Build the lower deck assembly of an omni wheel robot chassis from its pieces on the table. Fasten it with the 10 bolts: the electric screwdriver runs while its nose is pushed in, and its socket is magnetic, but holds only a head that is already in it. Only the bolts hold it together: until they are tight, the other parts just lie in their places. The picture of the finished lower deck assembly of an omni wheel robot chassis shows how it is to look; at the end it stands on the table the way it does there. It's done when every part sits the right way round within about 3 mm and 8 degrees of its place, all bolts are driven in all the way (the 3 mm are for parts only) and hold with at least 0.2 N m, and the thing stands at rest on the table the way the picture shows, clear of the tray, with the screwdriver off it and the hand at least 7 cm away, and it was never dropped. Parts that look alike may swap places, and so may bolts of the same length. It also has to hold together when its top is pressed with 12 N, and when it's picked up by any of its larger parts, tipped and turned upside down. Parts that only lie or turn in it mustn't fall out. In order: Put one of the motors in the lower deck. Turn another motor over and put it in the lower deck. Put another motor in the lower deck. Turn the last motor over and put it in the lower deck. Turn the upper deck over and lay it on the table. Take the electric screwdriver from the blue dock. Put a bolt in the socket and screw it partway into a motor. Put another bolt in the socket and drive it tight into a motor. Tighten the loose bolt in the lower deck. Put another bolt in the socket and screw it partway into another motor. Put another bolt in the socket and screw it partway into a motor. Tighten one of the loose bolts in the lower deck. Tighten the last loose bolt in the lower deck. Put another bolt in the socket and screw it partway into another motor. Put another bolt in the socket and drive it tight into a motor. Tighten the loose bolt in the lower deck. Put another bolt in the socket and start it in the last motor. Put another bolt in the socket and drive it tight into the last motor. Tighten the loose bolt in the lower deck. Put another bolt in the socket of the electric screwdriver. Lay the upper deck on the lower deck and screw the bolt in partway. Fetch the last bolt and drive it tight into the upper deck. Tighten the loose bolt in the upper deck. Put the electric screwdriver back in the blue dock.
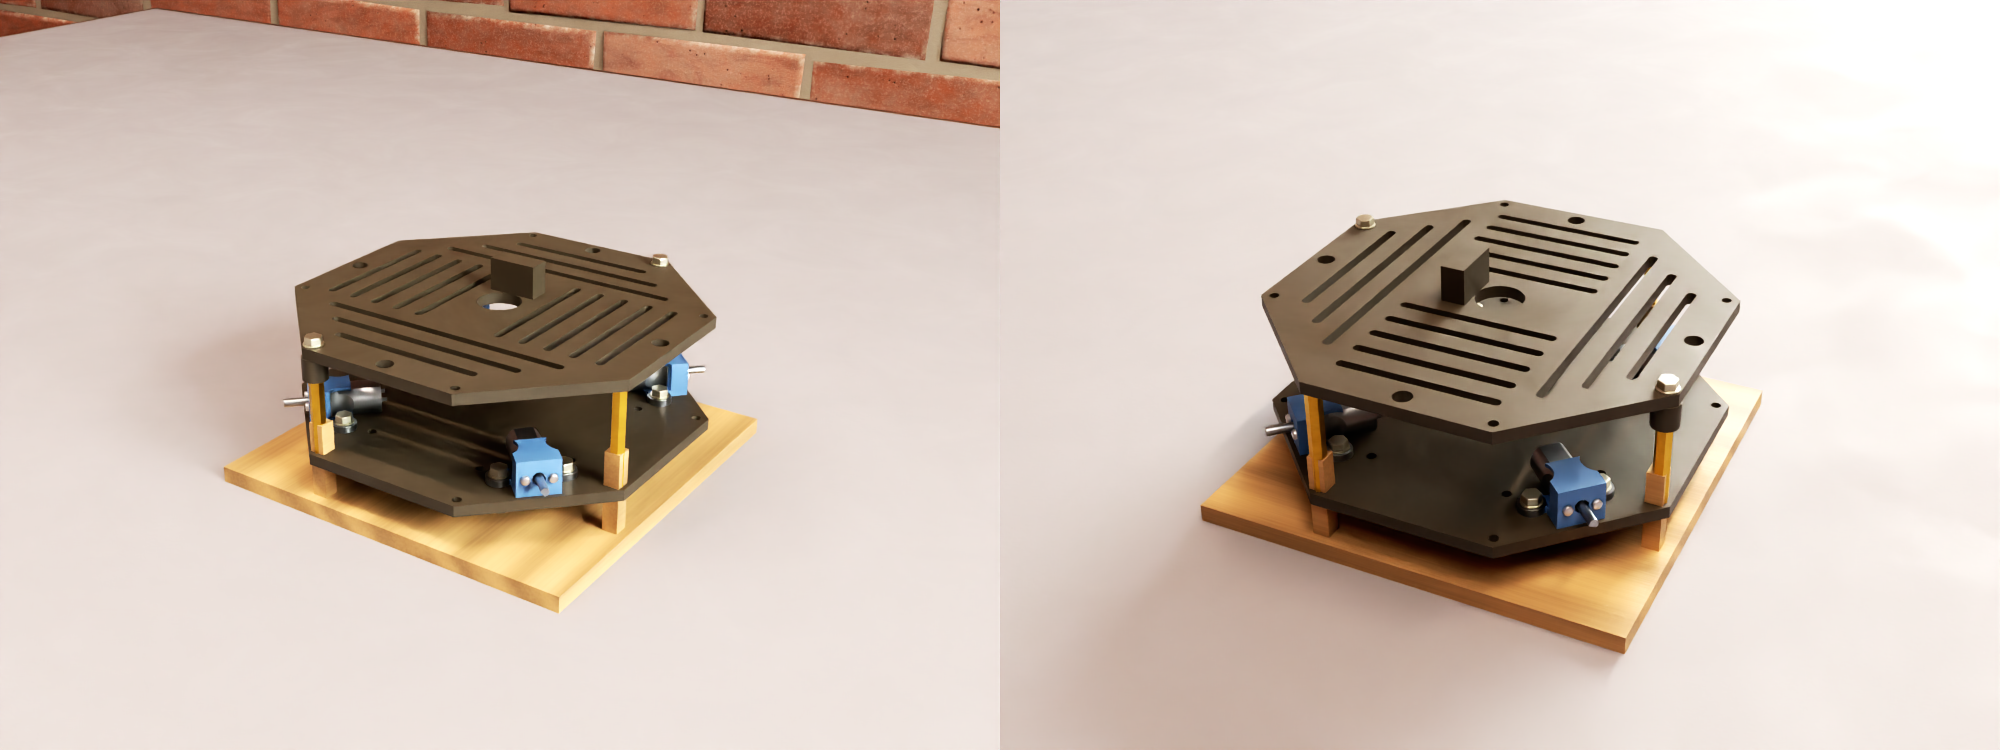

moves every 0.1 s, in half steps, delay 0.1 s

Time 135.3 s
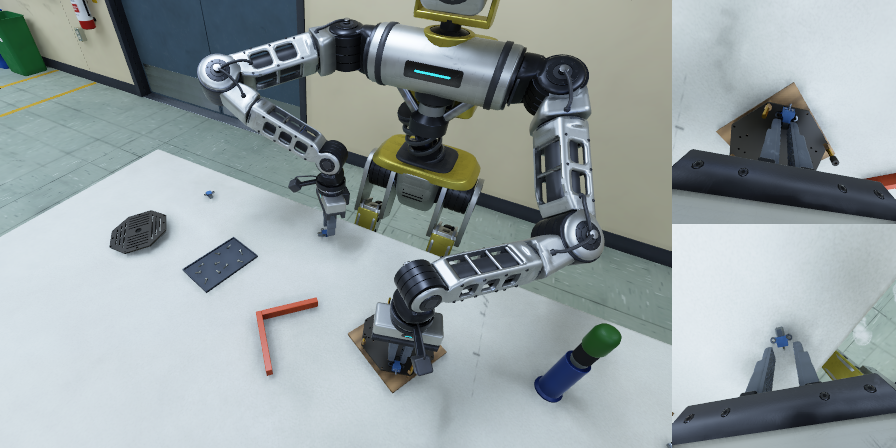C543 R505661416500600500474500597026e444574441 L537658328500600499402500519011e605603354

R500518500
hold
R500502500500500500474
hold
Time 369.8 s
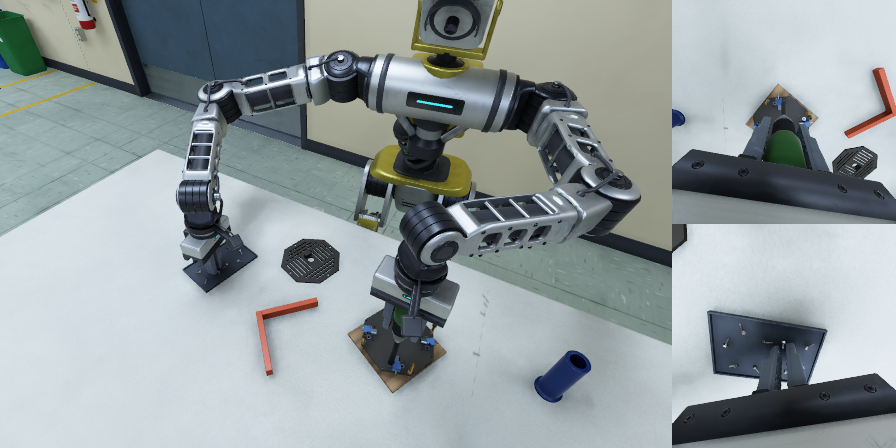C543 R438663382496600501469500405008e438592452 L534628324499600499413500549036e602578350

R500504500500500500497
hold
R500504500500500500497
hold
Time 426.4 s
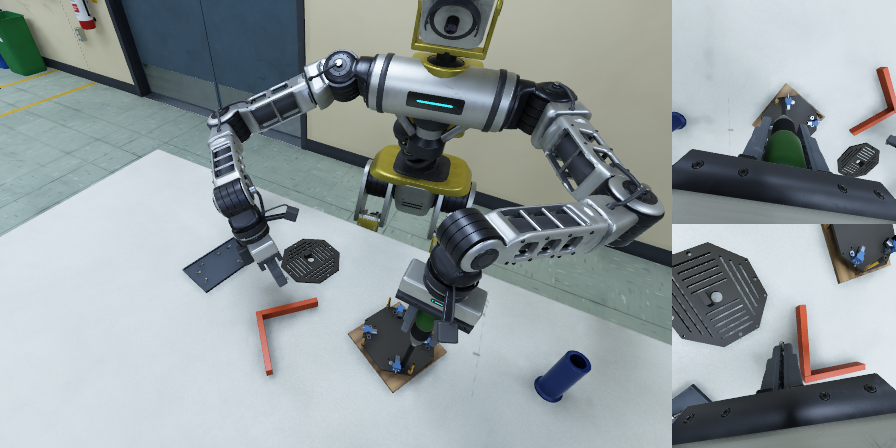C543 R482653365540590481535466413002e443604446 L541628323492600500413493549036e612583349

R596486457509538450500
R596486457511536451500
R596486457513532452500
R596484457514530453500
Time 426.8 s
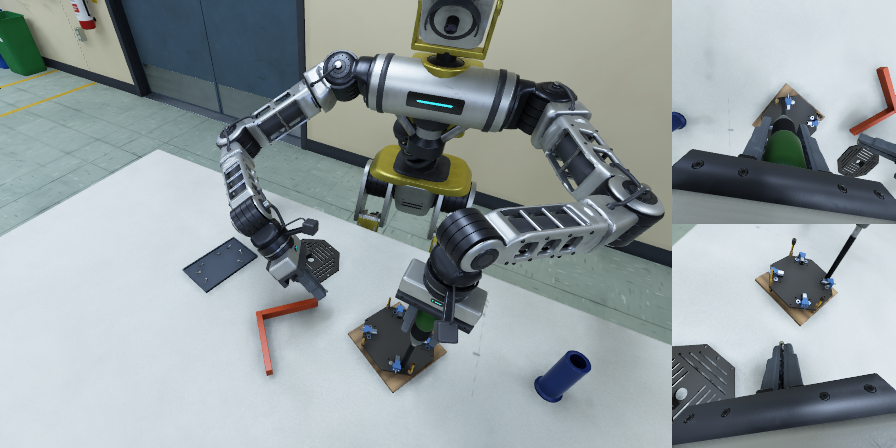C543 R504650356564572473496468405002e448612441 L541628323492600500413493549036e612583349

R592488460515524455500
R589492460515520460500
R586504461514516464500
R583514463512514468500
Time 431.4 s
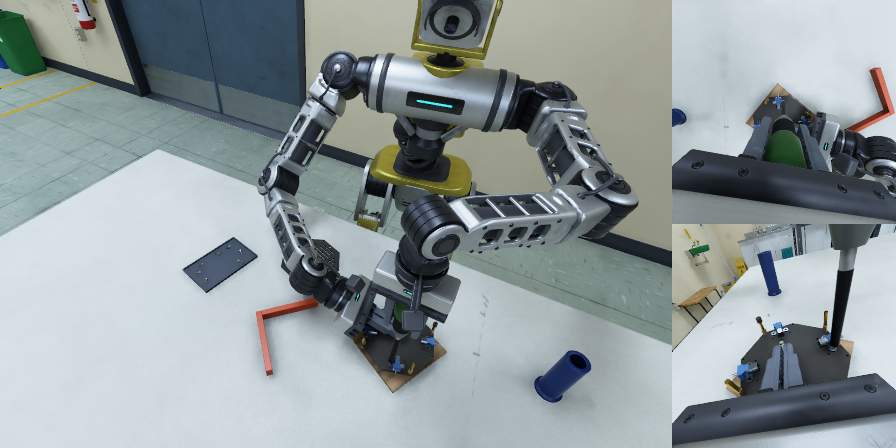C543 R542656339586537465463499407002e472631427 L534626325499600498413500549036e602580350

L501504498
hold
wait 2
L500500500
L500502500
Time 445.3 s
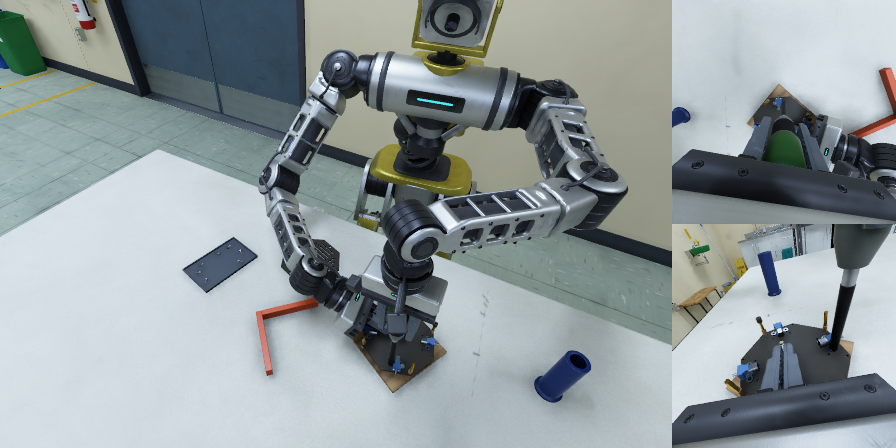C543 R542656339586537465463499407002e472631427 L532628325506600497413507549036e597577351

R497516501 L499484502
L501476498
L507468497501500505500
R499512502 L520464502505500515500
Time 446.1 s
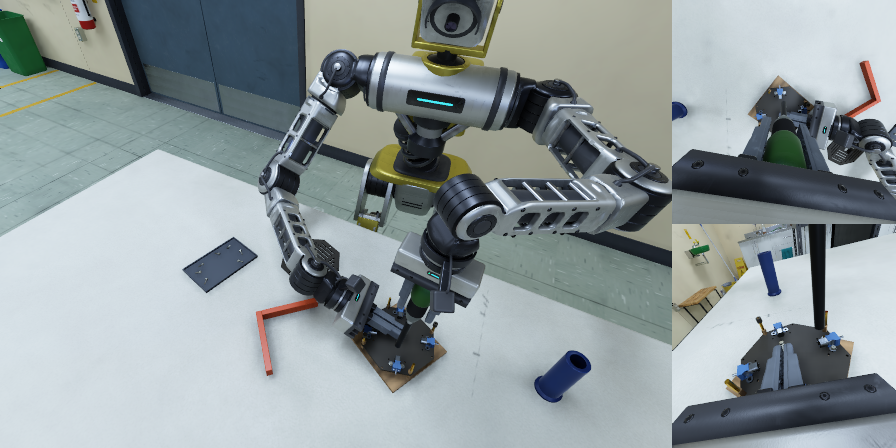C543 R542656339586537465463499407002e472631427 L540619329489599502413490549036e611575349

L551504535509500520500
L537506527507500516500
L523508516505500510500
hold
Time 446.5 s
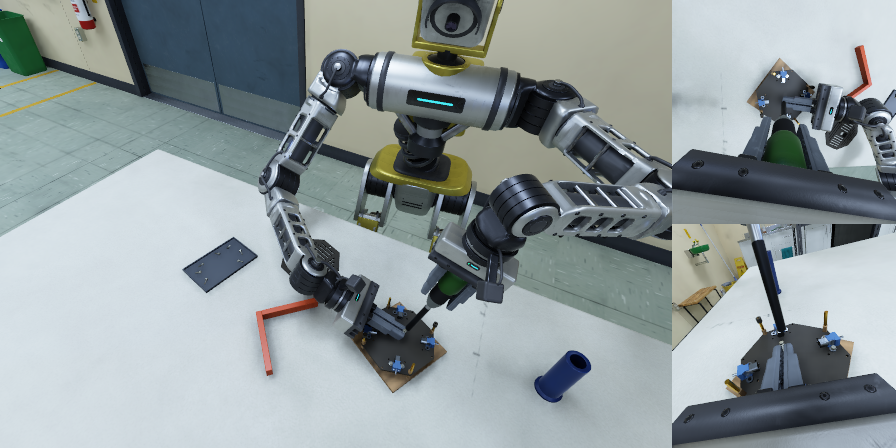C543 R542656339586538465463499407002e472631427 L550620335475597507416475547036e630580351

L502500501
L500498500500500500500
hold
Re494496499
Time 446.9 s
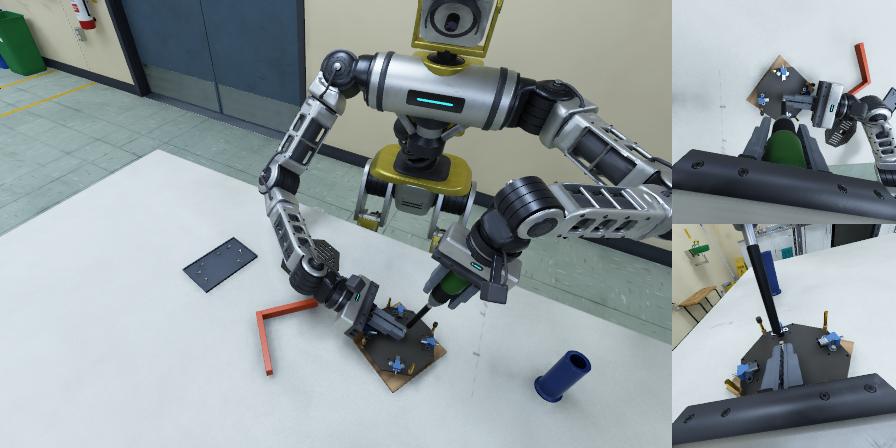C543 R542656339586537465463499407002e472631427 L550620336474596508416474547036e632581351

hold
hold
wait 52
L498502499
L496510500
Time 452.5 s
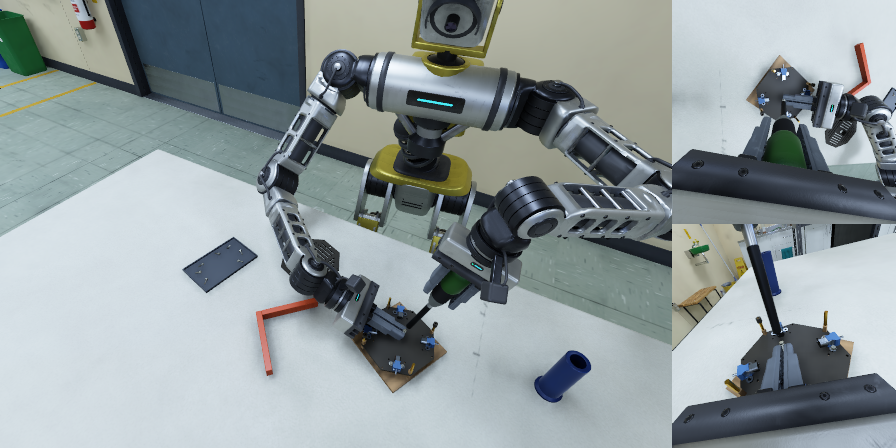C543 R542656339586537465463499407002e472630427 L550620336474596508416474547036e632581351

L496514500
L497512501
R500506500 L497508501
L497508501
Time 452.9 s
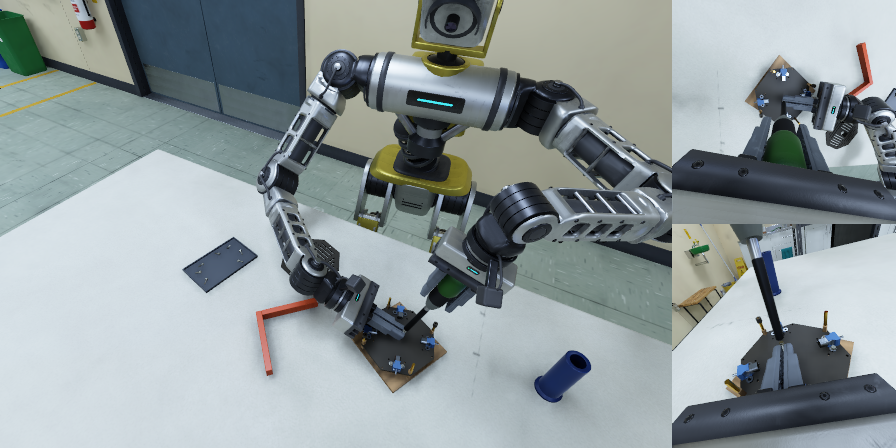C543 R542656339586537465463499407002e472630427 L549623336474596508416474547036e632582351

L498508499
L500506500
L497508501
L497510501
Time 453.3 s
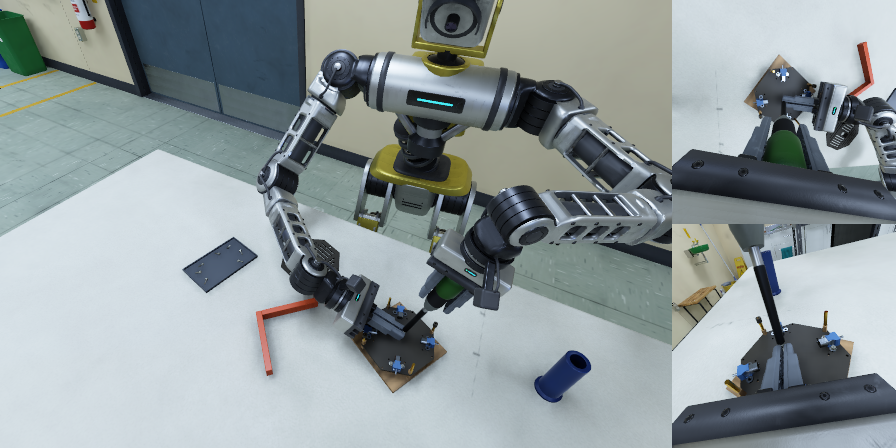C543 R542656339586538465463499407002e472630427 L549624336474596508416474547036e632583351

L497512501
L496514500
L495514501
R501506503502500501508 L496510502
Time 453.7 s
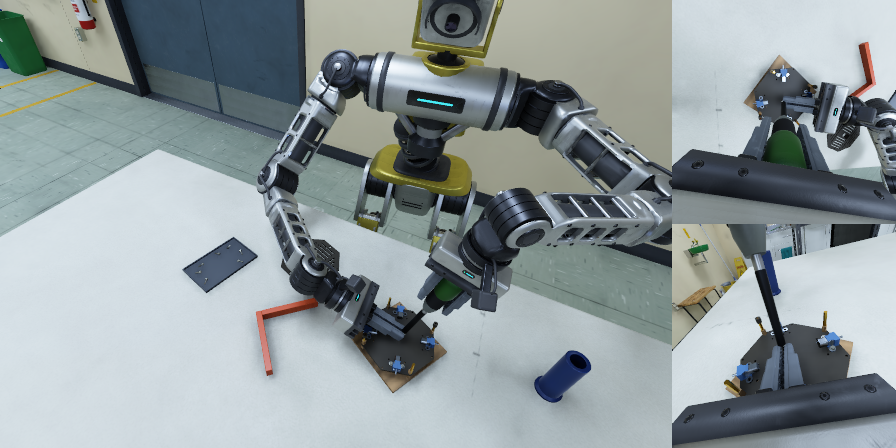C543 R542656339586538465462499407004e472630427 L549625336475596507416474547036e631583351

L498506503
R501506503499498502508 L499500502
L499496502
hold
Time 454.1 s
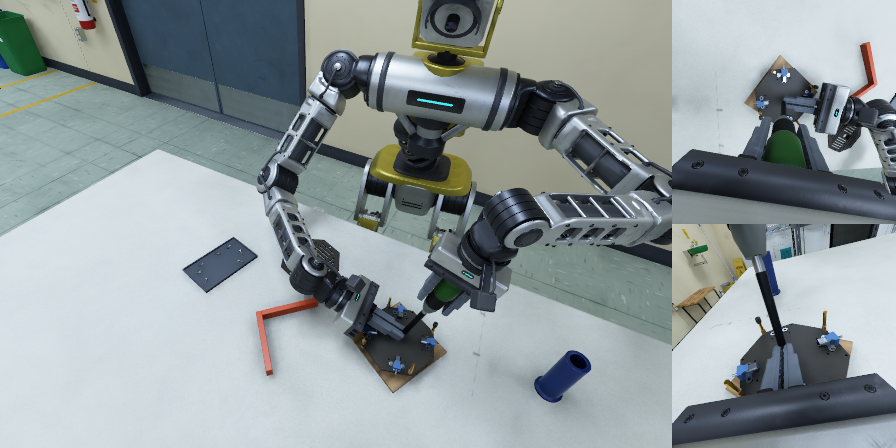C543 R541656339586537464462498407003e472630427 L549625336475597507416475547036e631583351

hold
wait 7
Le498522503
hold
R501506503502500501500
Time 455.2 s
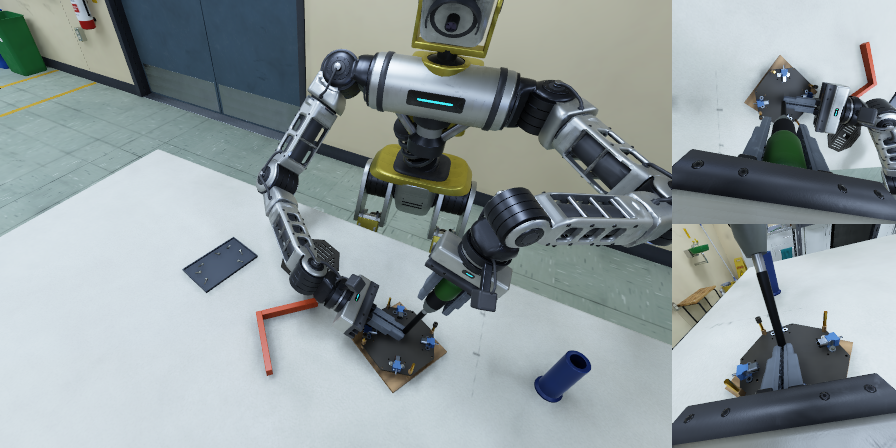C543 R541656339586537465462498407003e472630427 L549625336475597507416475547036e631585351

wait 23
R502506501502500501515
R502506501502500501510
hold
hold
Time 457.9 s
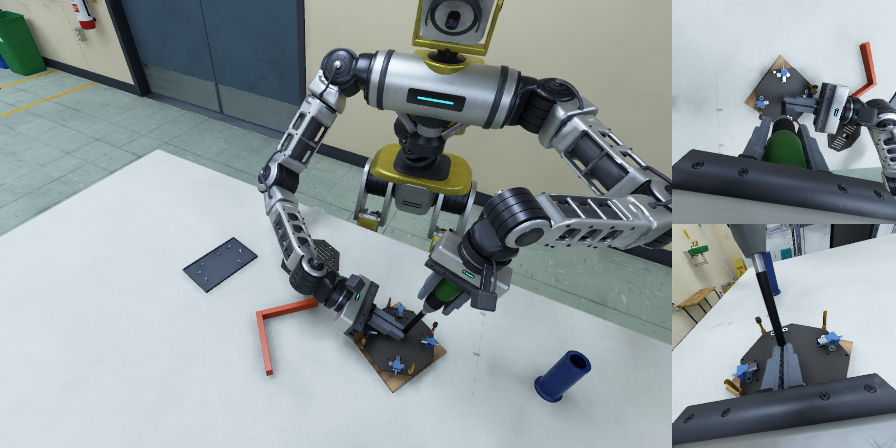C543 R541656339586537464462499408002e472630427 L549625336475597507416475547036e631586351

hold
R502508504501498503500
hold
L501494498
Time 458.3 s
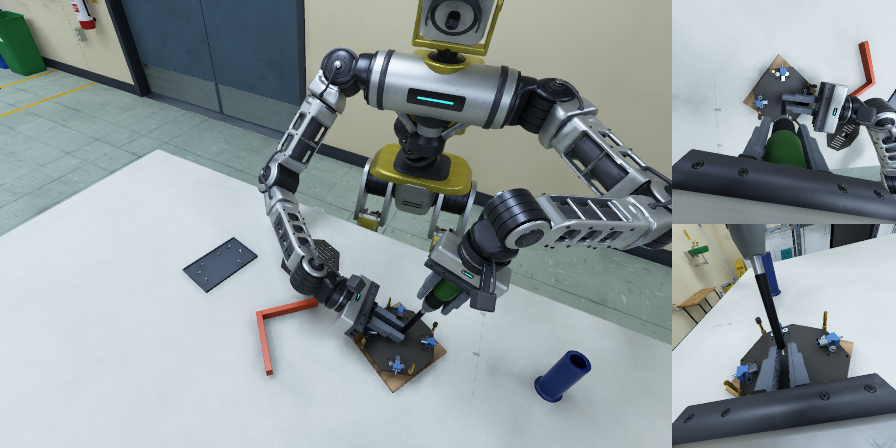C543 R542656339586537465462499407012e472630427 L549625336474596508416474547036e631586351

L502492497
L504480498499500497500
L504468498497500493500
L509470493494500487500
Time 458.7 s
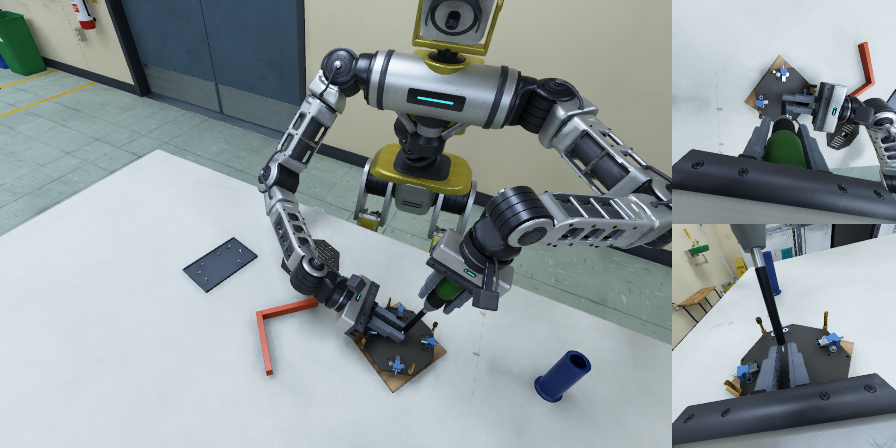C543 R542656339586537465462499407012e472630427 L549623336475597508416474547036e631585351

L518484485492500479500
R499502502 L519500484490500473500
R499496502 L512512488490500473500
R497492501 L504520493492500481500
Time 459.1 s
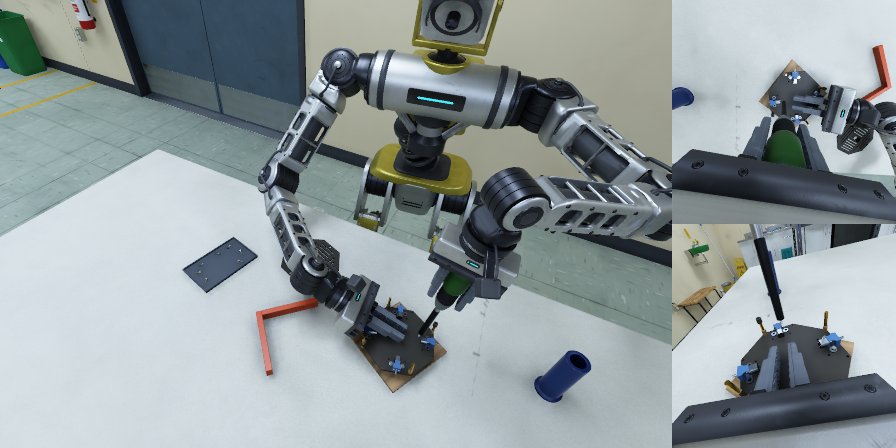C543 R542656339586538465463499407012e472629427 L552620334490599502413490548036e626580350

L501526498496500491500
L500520500
hold
hold
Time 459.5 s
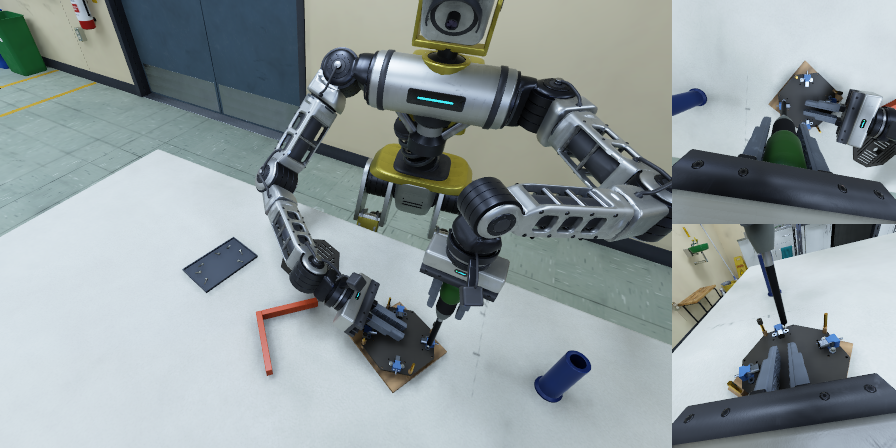C543 R542655339586538465463499407012e471629427 L553625333499600499413500548036e623580349

L500498500
Le500512500
Re493500496
hold
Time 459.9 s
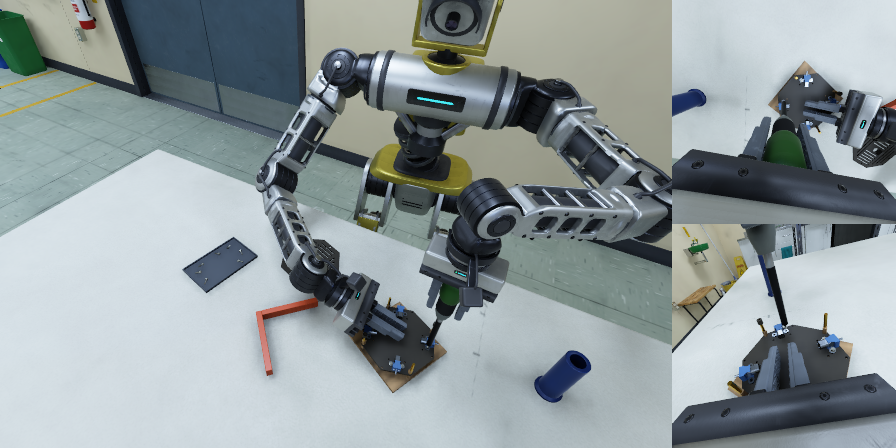C543 R542655339586538465463499407012e471630427 L553625333499600499413500548036e623581349

R500498500
hold
hold
hold
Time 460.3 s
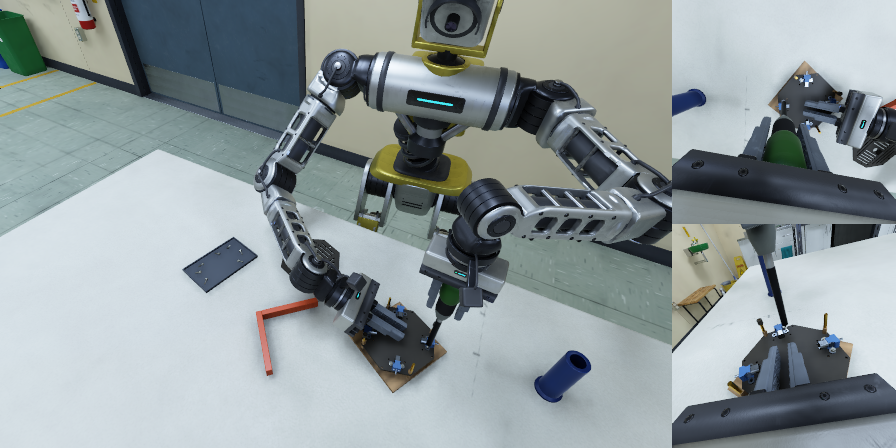C543 R542655339586538465463499407012e470629426 L553625333499600499413500549036e623581349

hold
hold
hold
hold
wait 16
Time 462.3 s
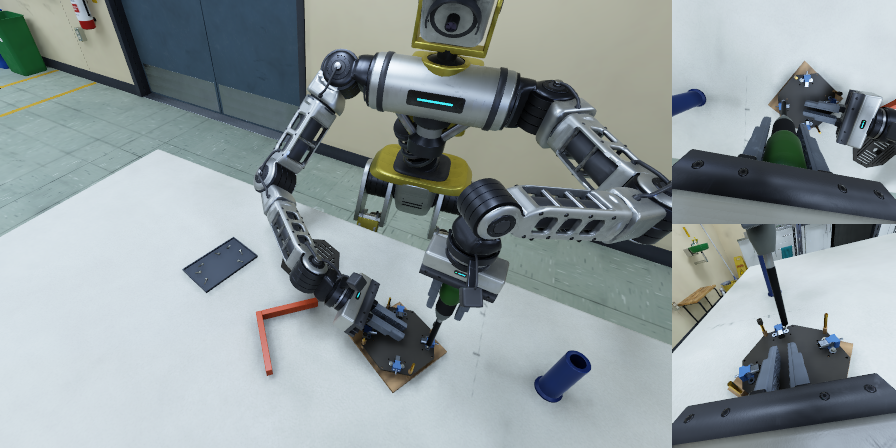C543 R542655339586538465463499407012e470629426 L553625333499600499413500548036e623581349

hold
hold
hold
hold
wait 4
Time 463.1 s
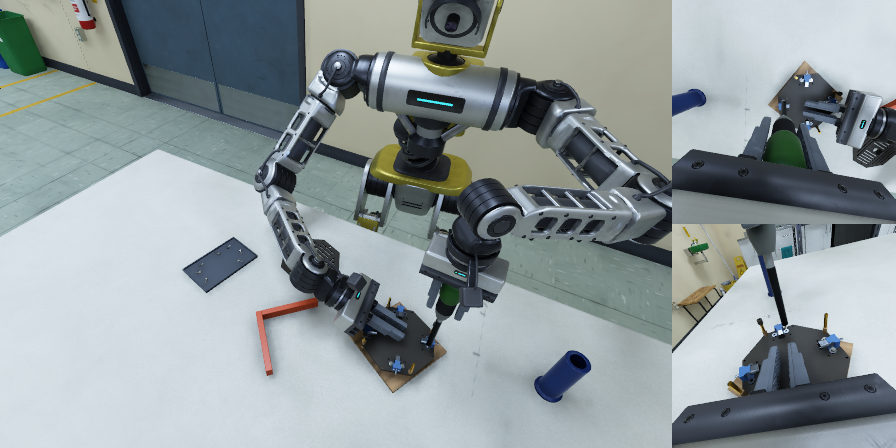C543 R542655339586538465463499407012e470629426 L553625333499600499413500548036e623581349

hold
hold
hold
hold
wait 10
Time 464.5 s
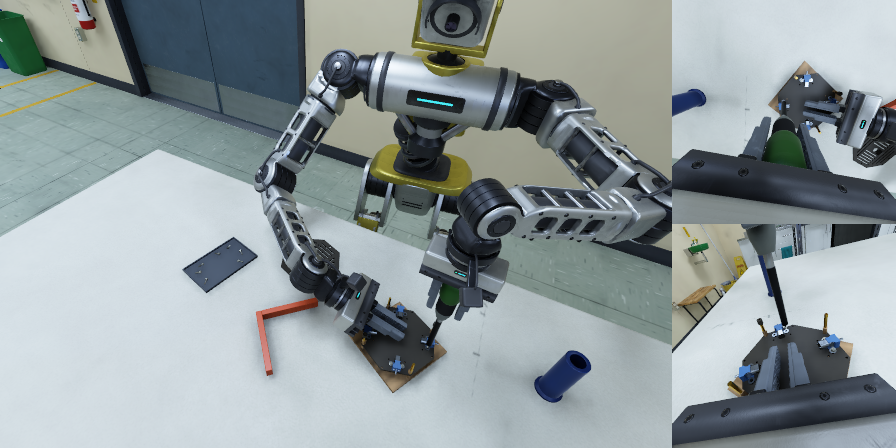C543 R542655339586538465463499407012e470629426 L553625333499600499413500548036e623581349

hold
hold
hold
hold
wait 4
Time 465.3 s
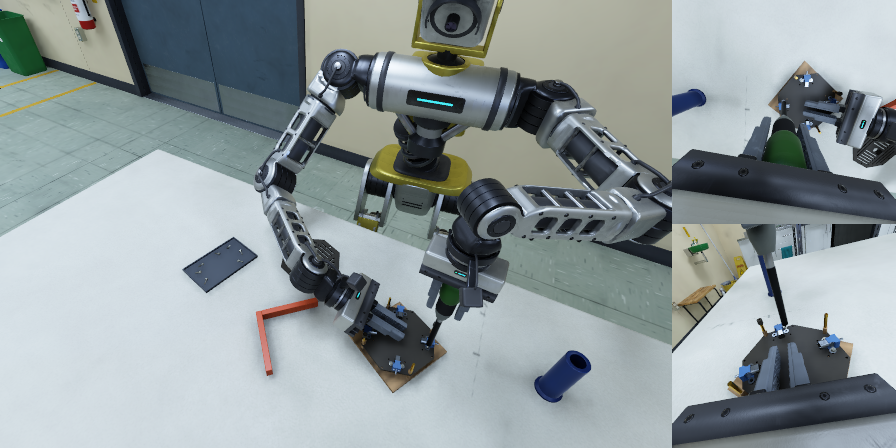C543 R542655339586538465463499407012e470629426 L553625333499600499413500548036e623581349

hold
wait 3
L502500501
L502502501
L500504500
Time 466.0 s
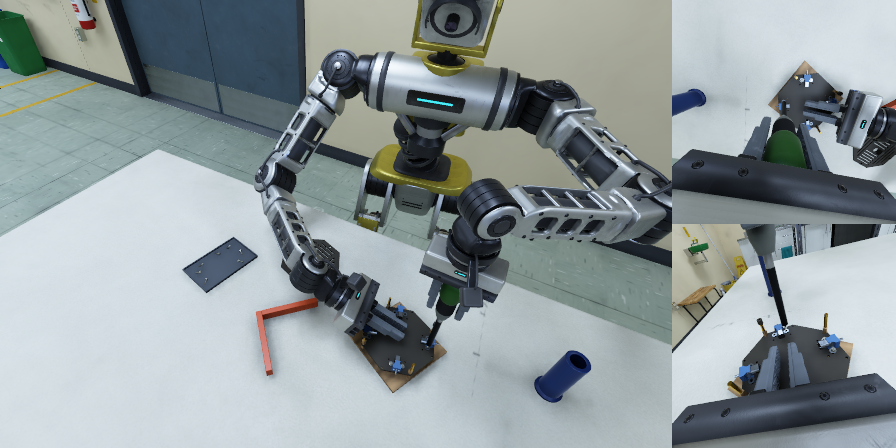C543 R542655339586538465463499407012e470629426 L553625333499600499413500548036e623581349

L500504500
L500504500
L500504500
L500502500
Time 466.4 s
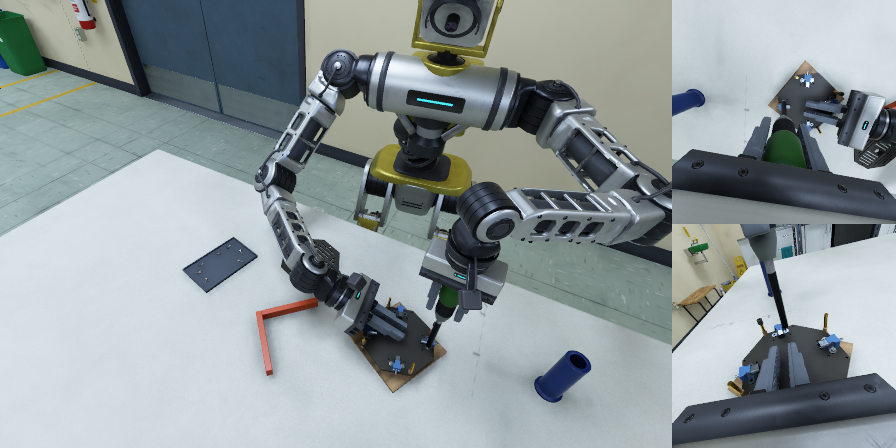C543 R542655339586538465463499407012e470629426 L553626333499600499413500549036e623582350

L500502500
hold
L500500500
L500502500
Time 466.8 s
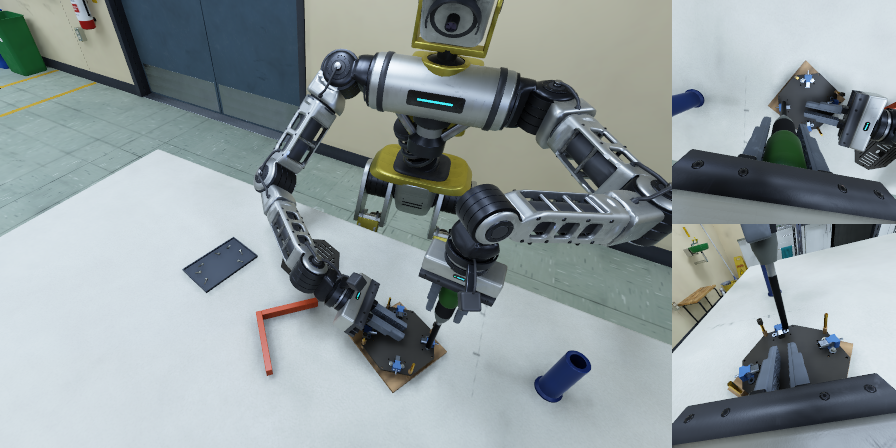C543 R542655339586538465463499407012e470629426 L553627333499600499413500549036e623582350

hold
hold
L500500500
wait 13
R497496501
R495490501 L500502500
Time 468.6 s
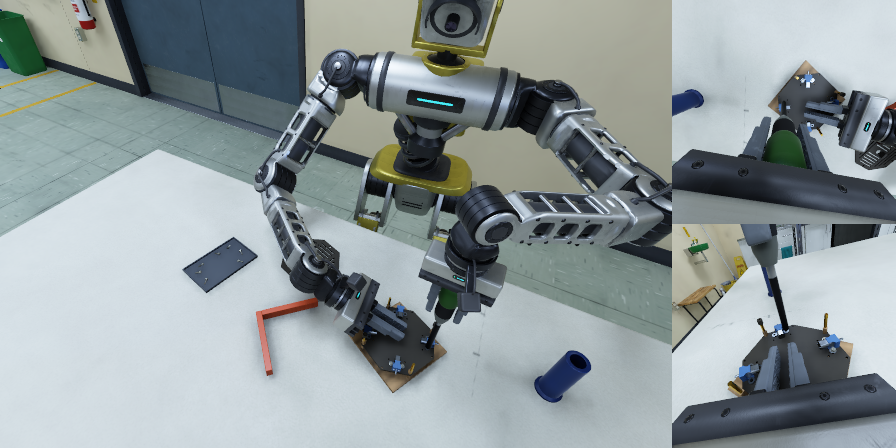C543 R542655339586538465463499407012e470629426 L553627333499600499413500548036e623583350

R491482504503502499500 L500504500
R488476504505502499500 L500508500
R485476505514506499500 L500510500
R483474506523510500497
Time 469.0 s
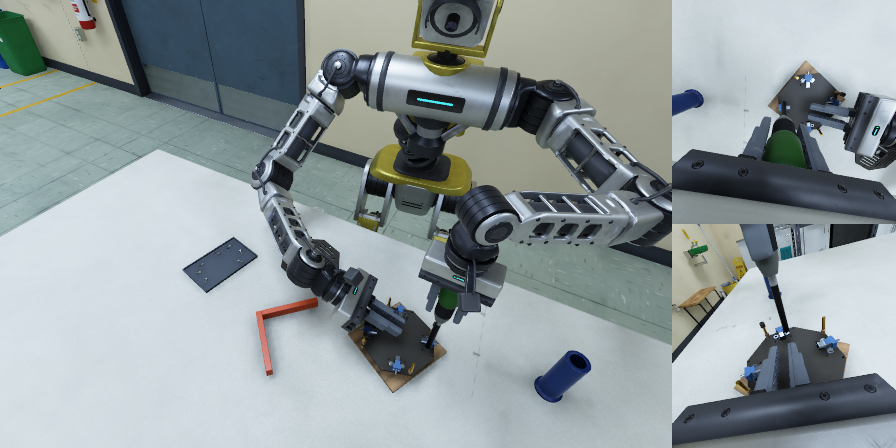C543 R540652340585539465462501408012e468627427 L553628333499600499413500548036e623583350

R481476508529512499508 L500508500
R480482509529512499500
R477492514529512499500
R474498517529514499500 L501508498
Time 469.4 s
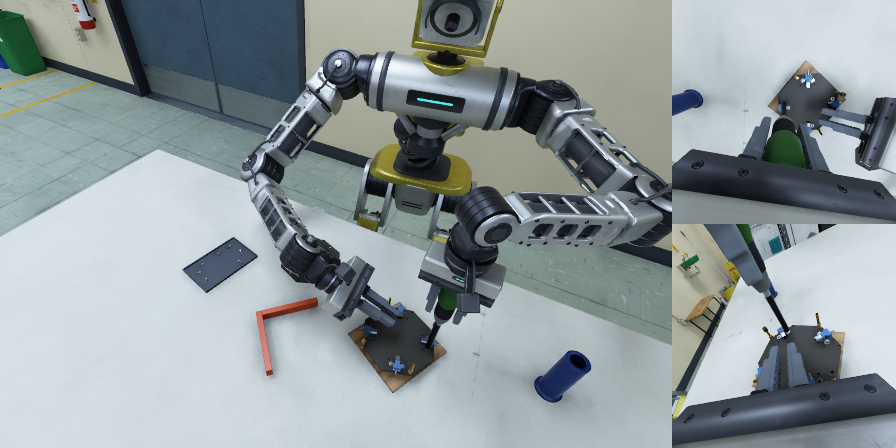C543 R536647342582545466454519413010e462622427 L553628333499600499413500548036e623583350

R471502517528516500500
R471502517528516500500
R471502517529514499503 L500508500
R471502517529516499500
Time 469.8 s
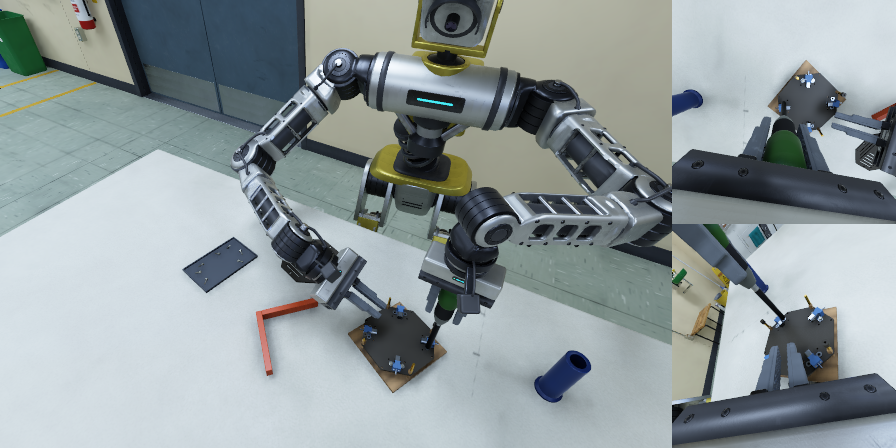C543 R529646346579552467444537426010e457618430 L553628333499600499413500549036e623583350

R473502519528518500497
R471504517528518500500
R471504517528518500500
R470504519528518500500
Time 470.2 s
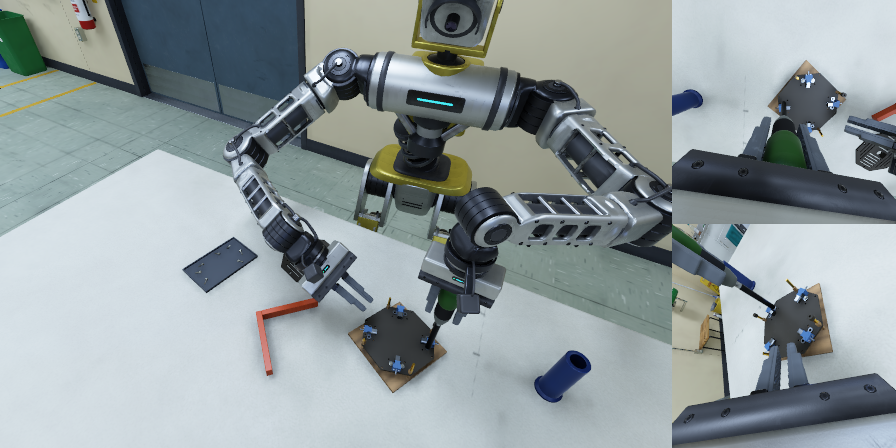C543 R523647350575559469436551443011e453615433 L553628333499600499413500548036e623583350

R472502520528518500500
R471502517528520500500
R471502517525520501500
R470504519525520501503
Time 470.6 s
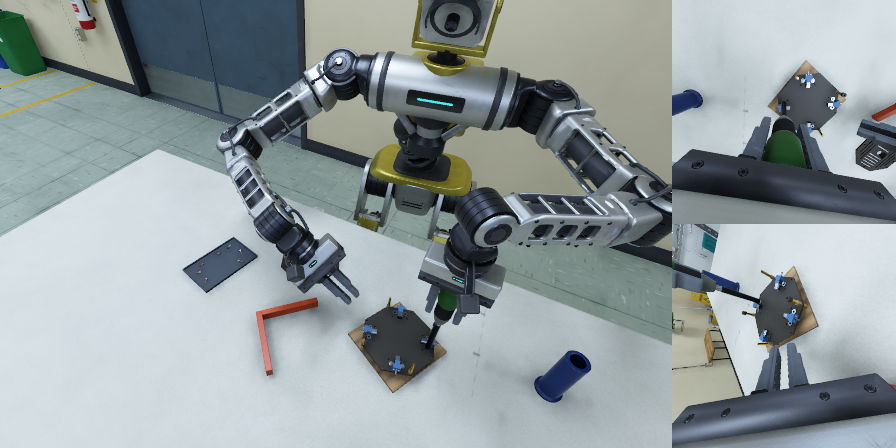C543 R516647354570565471429561466011e449611436 L553628333499600499413500548036e623583350

R470504519527522502500
R471504517527522502497
R471502517525524501500
R470502519525524501500
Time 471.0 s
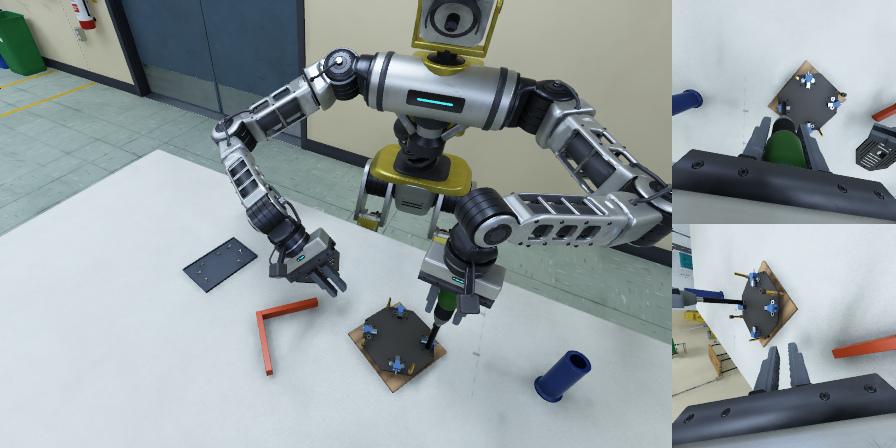C543 R509648359564572474424565494010e445606440 L553628333499600499413500548036e623583350

R472502520524524503500 L500502500
R471502517524524503500 L500498500
R470504519524526503500
R470504519522526502500 L500500500
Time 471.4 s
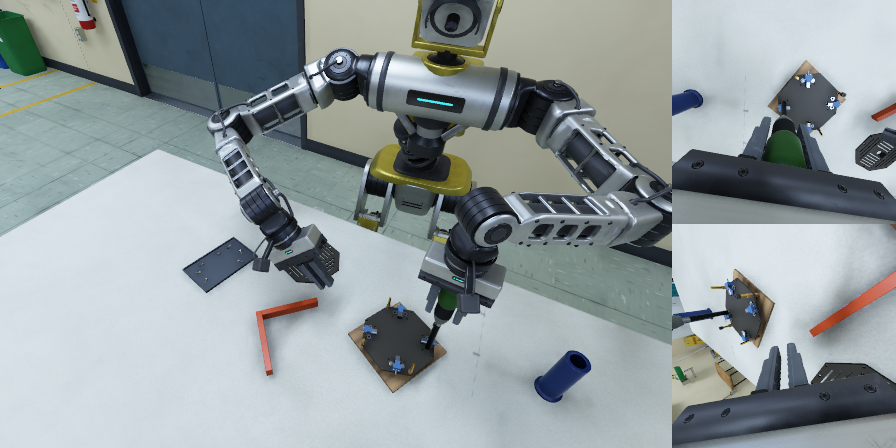C543 R503648363558577476424563518010e443604443 L553628333499600499413500548036e623583350

R470502519522526502503
R470502519521526503500
R470502519521526503497
R473502519521528503500
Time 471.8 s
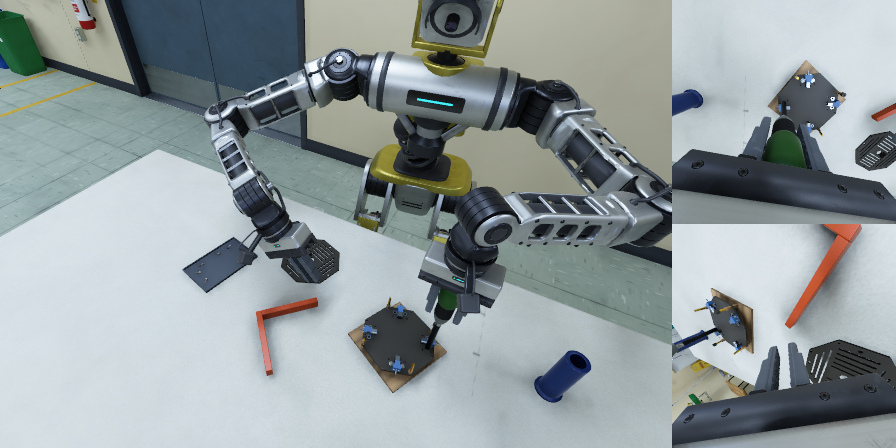C543 R495649368551583478430555546013e441600447 L553628333499600499413500549036e623583350

R470502519521528503500
R470502519520528505500
R470502519519528504500
R470502519519528504500
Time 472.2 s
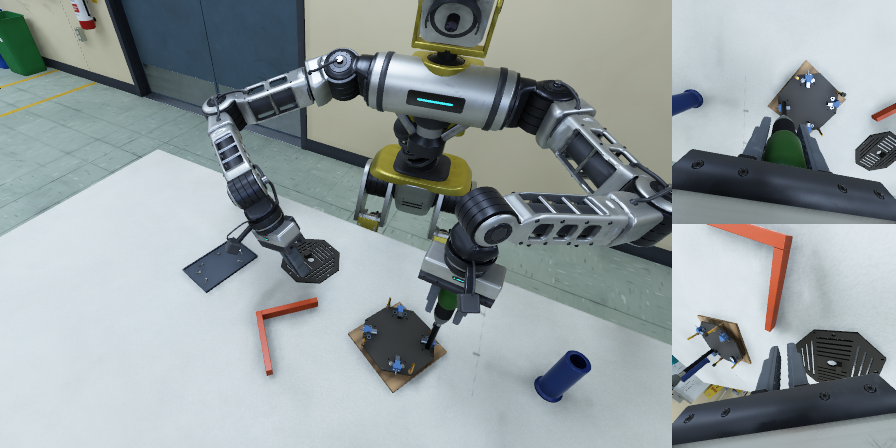C543 R489649372545587481440545566010e440598450 L553628333499600499413500548036e623583350

R470502519519530504503
R470502519517530506500
R470502519516528505497
R470502519516528505500
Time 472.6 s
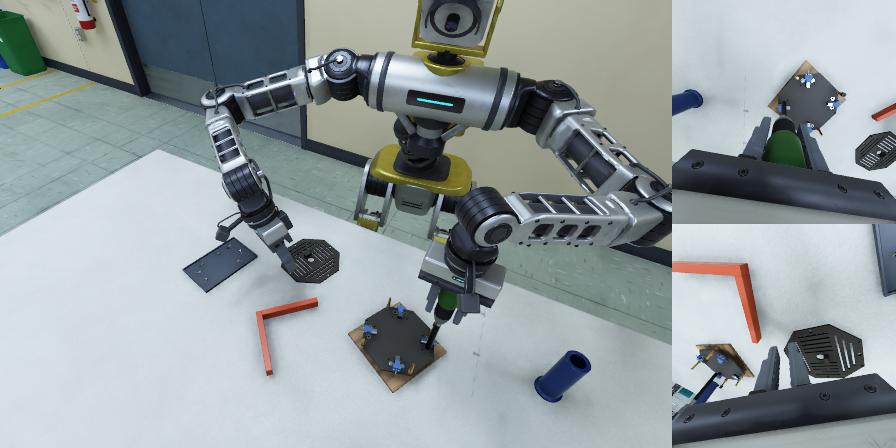C543 R483650376538591484456533583013e439595453 L553628333499600499413500548036e623583350

R470502519516530505500
R470502519515530507500
R470502519515530507500
R470502519513530505500
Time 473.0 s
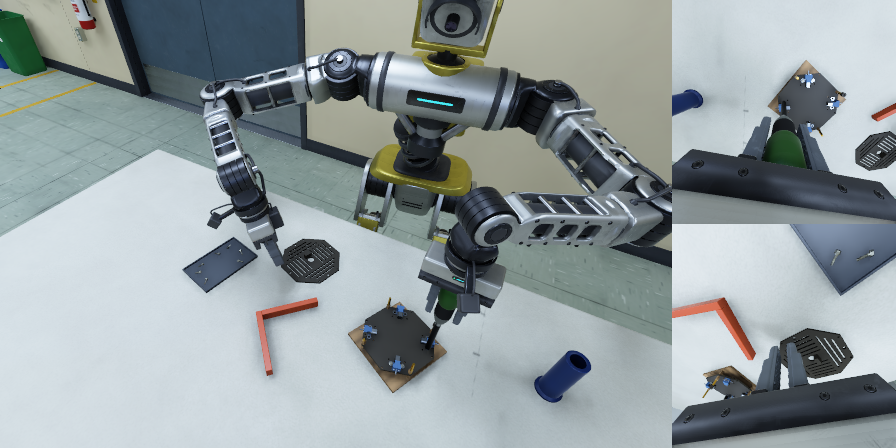C543 R476650380530594487475521595010e438593456 L553628333499600499413500548036e623583350

R470502519512530507503
R470500519512530507500
R470500519510530506500
R470502519510530506500
